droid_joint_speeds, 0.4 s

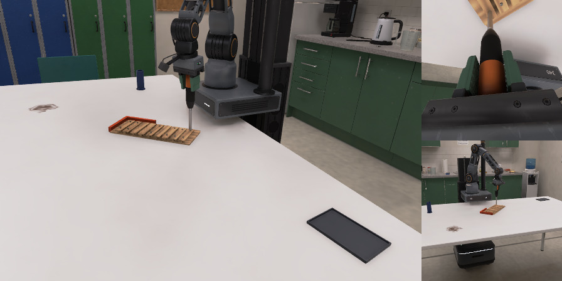R joints -41 8 128 2 53 12, 291 207 187, -14 -7 -99, 45 -89 0, 33. Torso joints 480. Base. Camera 726 1208 469, -42 -81 -41, -89 45 3

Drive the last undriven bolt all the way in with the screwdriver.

[0.00, -0.01, 0.00, 0.00, 0.02, 0.00, 1.00, 0.000, 0.000, 0.000, 0.000]
